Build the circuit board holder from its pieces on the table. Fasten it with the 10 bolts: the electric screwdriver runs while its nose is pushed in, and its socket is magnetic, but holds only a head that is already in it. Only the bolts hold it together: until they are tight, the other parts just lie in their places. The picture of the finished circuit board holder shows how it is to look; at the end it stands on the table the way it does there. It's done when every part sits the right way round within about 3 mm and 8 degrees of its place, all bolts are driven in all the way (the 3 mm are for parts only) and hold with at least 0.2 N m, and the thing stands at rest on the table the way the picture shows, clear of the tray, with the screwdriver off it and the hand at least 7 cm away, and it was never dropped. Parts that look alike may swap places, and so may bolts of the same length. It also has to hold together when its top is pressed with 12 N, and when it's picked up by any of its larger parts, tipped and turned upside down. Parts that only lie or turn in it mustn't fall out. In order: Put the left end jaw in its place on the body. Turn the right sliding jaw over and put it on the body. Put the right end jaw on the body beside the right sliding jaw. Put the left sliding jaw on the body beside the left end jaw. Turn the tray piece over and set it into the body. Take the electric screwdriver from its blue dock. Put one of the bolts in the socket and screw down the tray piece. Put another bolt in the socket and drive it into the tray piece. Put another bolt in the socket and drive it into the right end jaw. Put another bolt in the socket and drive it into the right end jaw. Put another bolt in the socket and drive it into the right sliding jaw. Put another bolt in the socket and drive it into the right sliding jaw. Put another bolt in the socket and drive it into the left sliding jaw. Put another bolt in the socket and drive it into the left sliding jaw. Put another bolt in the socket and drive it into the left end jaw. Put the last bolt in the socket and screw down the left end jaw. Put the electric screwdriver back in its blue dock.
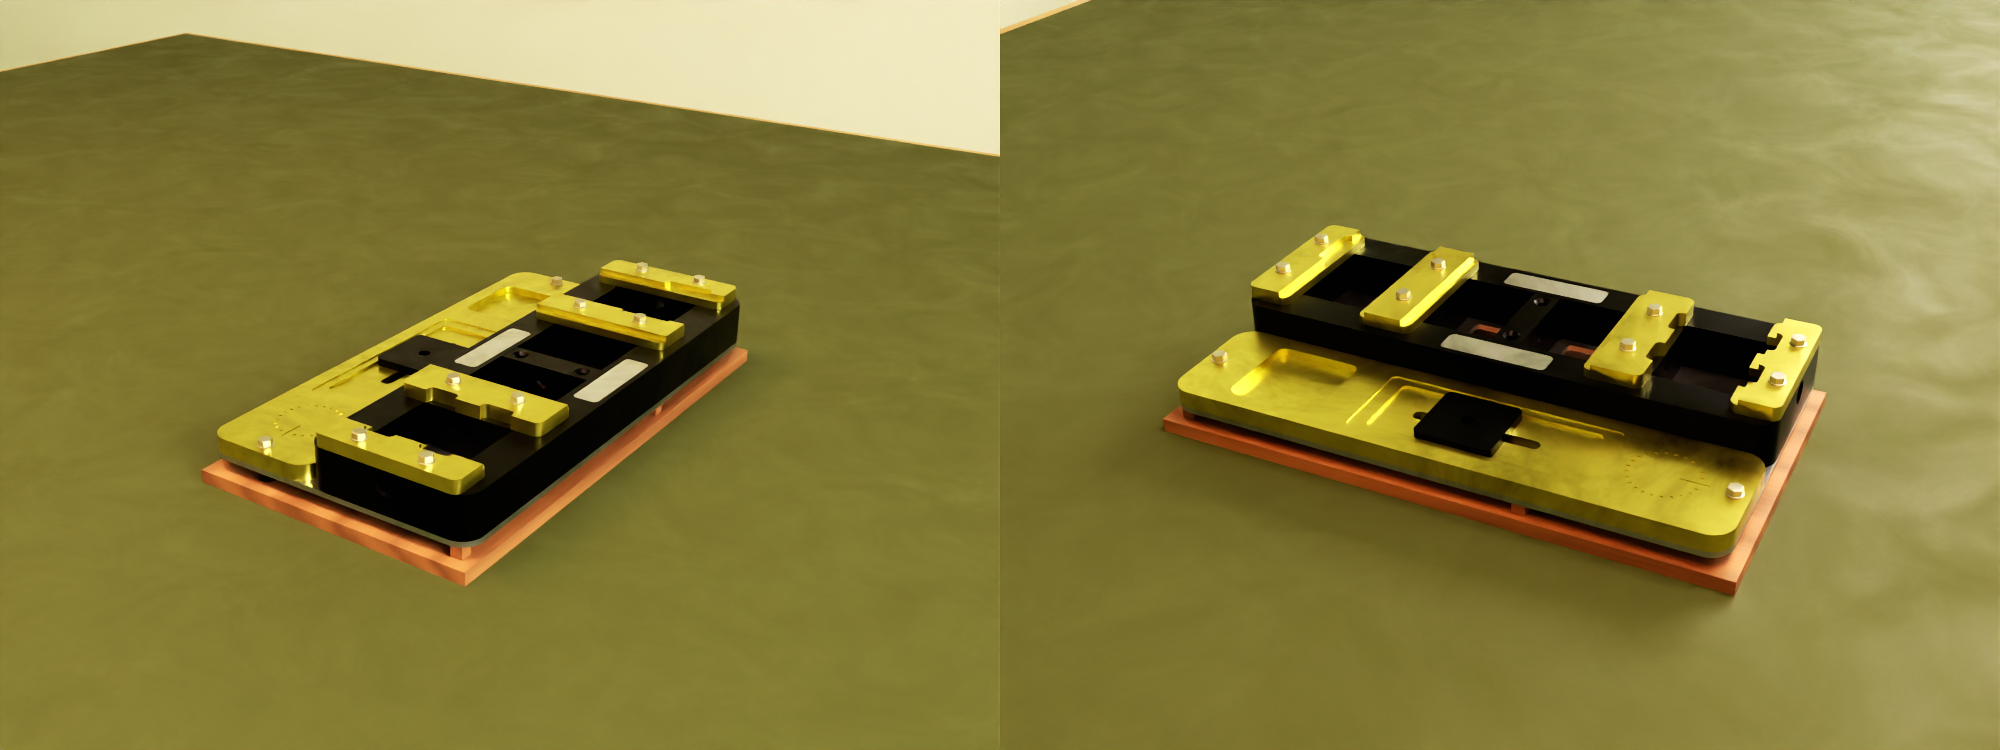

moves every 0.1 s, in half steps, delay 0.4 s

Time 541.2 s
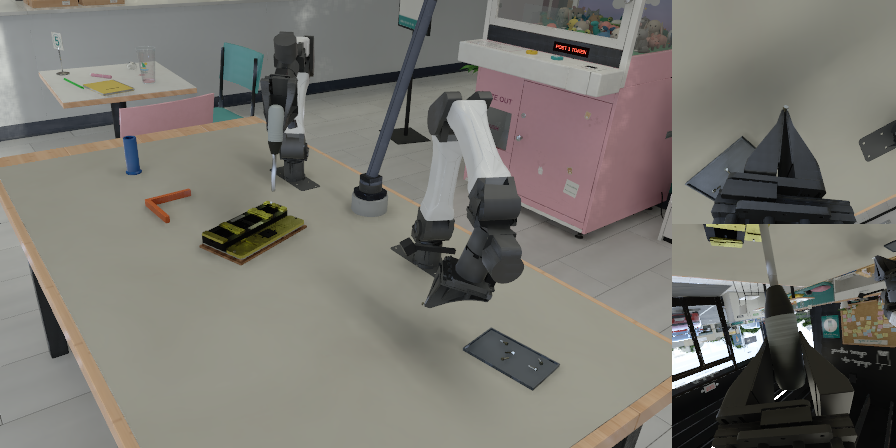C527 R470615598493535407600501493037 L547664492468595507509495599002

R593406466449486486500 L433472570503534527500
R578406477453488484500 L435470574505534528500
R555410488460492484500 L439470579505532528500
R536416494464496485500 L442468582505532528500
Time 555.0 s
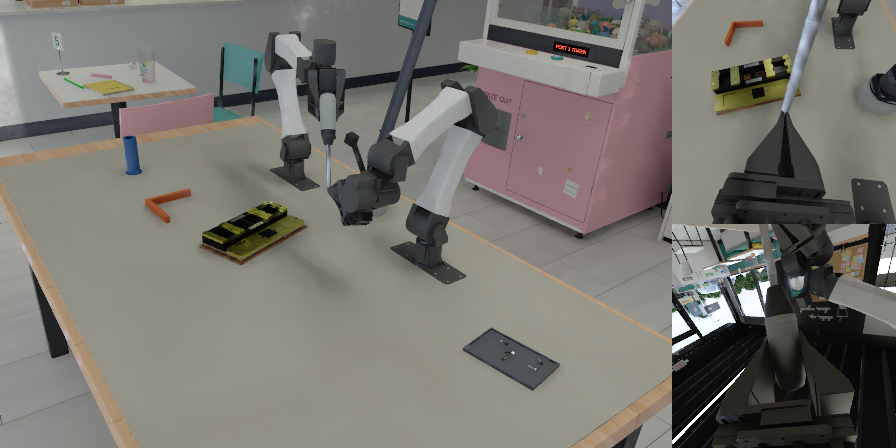C527 R499603585509502400600498509037 L500638566440549563578519560001

hold
hold
hold
hold
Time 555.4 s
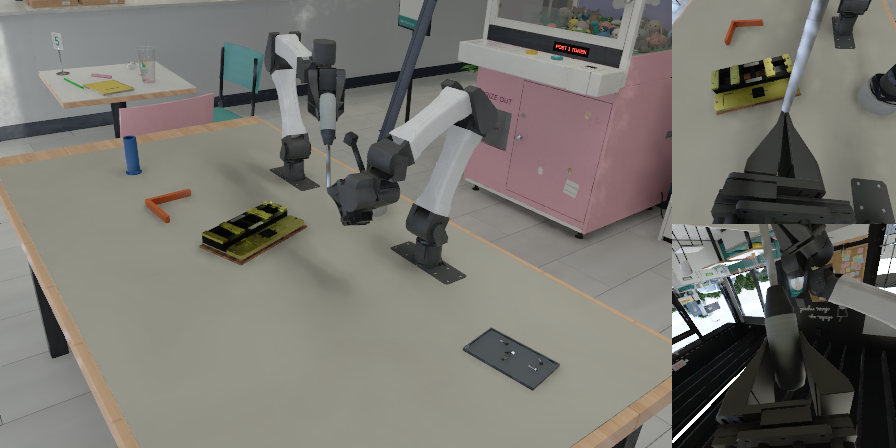C527 R499603585509502400600498509037 L500638566440549563578519560002

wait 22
R503434502477498491500 L498486503
R502424504475500490500 L496492502500500503500
R502418504472500488500 L494494501500500500514
R502418504 L496496499500500500511
hold
hold
hold
hold
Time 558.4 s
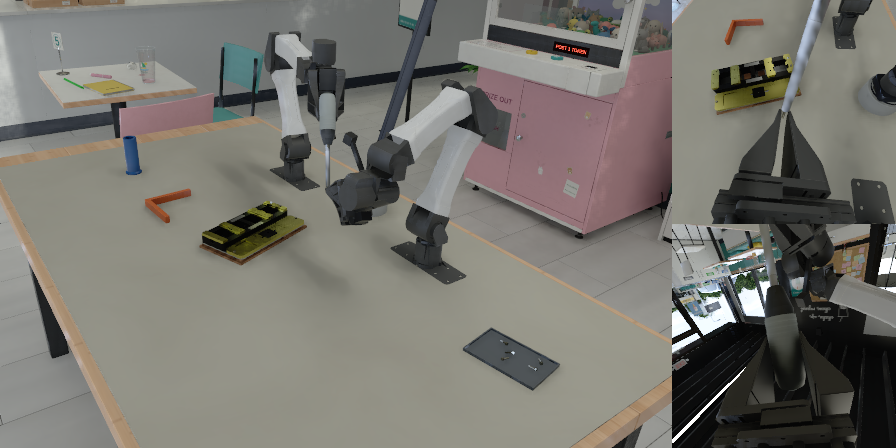C527 R499603585508502400600498508037 L500638566440549563578518560013

hold
hold
hold
hold
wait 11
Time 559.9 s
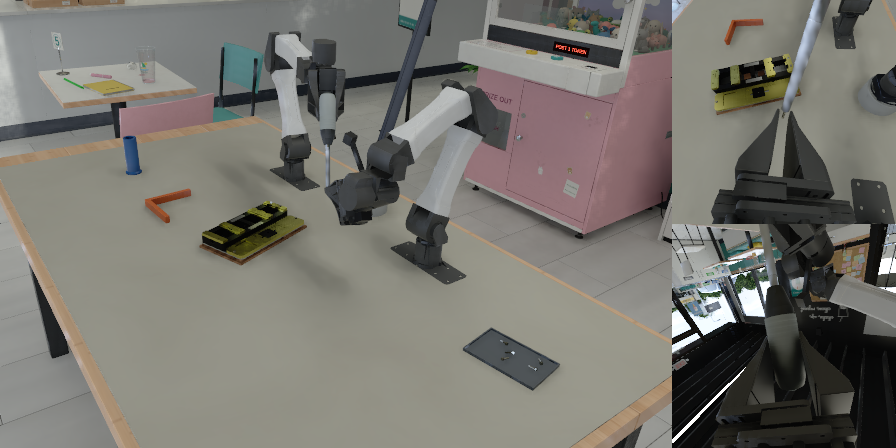C527 R499603585508502400600498508037 L500638566440549563578518560013

hold
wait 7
L503494490
L507494476500498503500
L518498454498496499500
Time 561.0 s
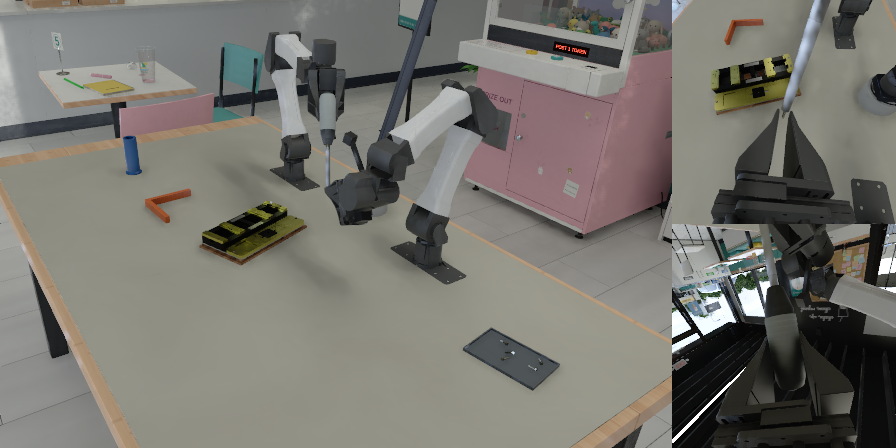C527 R499603585508502400600498508037 L500638566440549563578518560013

L532502434497494498514
R493420500474500491500 L536508418494488491500
R477426494479502495500 L532516410494480484500
R457442492488506496500 L524524407493474478500
R432454489496512499500 L518532405494470474500
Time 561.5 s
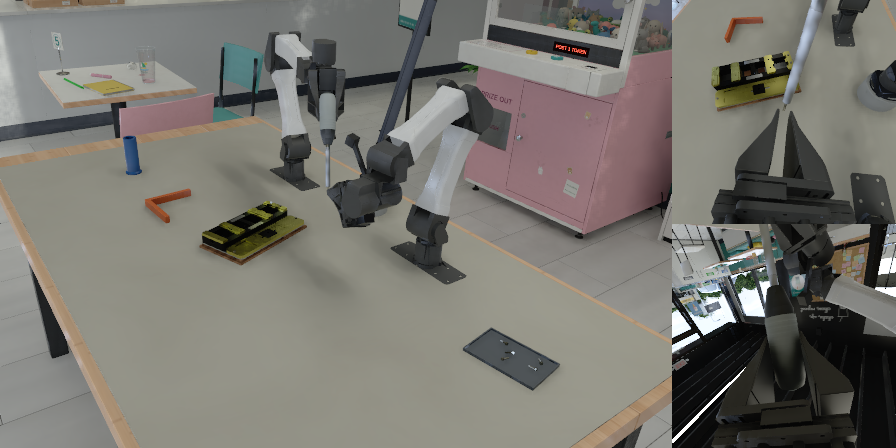C527 R499603585508502400600498508037 L502638560439551561577518561013

R412464489502516501500 L522534407494468474500
R401470491506516502500 L526534408494466474500
R401474498508516499500 L530536409495466472500
R405476509510514497500 L531536412495466472500
